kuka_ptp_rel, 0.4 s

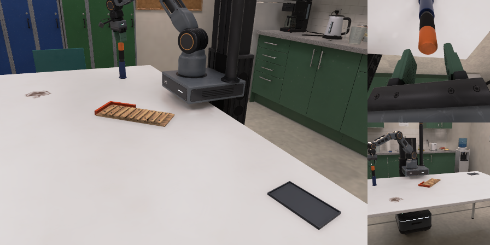R joints 61 34 79 -9 68 -75, 289 -474 237, -14 -5 -99, 30 -96 1, 48. Torso joints 480. Base. Camera 726 1208 469, -42 -81 -41, -89 45 3

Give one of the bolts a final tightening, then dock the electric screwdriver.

PTP_REL {A1 0.02, A2 -0.59, A3 -0.87, A4 0.08, A5 1.44, A6 -0.25}
